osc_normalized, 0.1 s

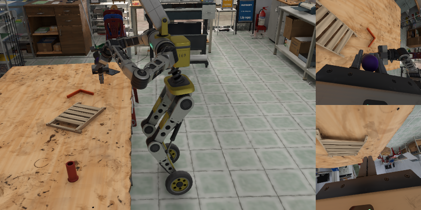R 448 -12 910, 0 78 -62, -100 1 0, 1. L 460 84 1061, 45 -55 -71, -25 -84 48, 32. Base. Camera 433 1784 1664, -17 -87 -47, -98 20 -2

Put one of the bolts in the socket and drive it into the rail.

[-0.001, -0.004, -0.009, 0.000, 0.000, 0.000, 0.95, 0.000, 0.000, 0.000, 0.000, 0.000, 0.000, 0.99, 0.000, 0.000, 0.000]
